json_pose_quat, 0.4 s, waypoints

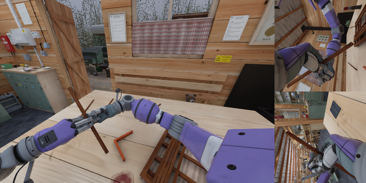R 527 -64 274, -45 79 41, 54 61 -58, 1, tips 18 35 106, 18 58 108, 6 45 63, -10 43 56. L 507 -69 254, 50 -79 -36, 52 61 -60, 7, tips 16 -37 124, 23 -59 125, 6 -59 124, -10 -43 55. Base. Head -38 26. Camera 174 -57 531, 71 -55 -44, -62 -79 0
{"right": {"position": [0.527, -0.064, 0.274], "rotation": [0.825, -0.415, -0.353, -0.153], "gripper": 0.001, "thumb": [0.018, 0.035, 0.106], "index": [0.018, 0.058, 0.108], "middle": [0.006, 0.045, 0.063], "ring": [-0.010, 0.043, 0.056]}, "left": {"position": [0.507, -0.069, 0.254], "rotation": [0.373, 0.126, 0.815, -0.426], "gripper": 0.007, "thumb": [0.016, -0.037, 0.124], "index": [0.023, -0.059, 0.125], "middle": [0.006, -0.059, 0.124], "ring": [-0.010, -0.043, 0.055]}, "base": [0.000, 0.000, 0.000], "head": [-0.663, 0.459]}

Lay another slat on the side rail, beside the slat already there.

{"right": {"rotation": [0.825, -0.415, -0.353, -0.152], "gripper": 0.005, "thumb": [0.018, 0.031, 0.107], "index": [0.018, 0.062, 0.107], "ring": [-0.010, 0.042, 0.056]}, "left": {"gripper": 0.000, "thumb": [0.017, -0.046, 0.121], "index": [0.023, -0.054, 0.124], "middle": [0.006, -0.056, 0.123]}}
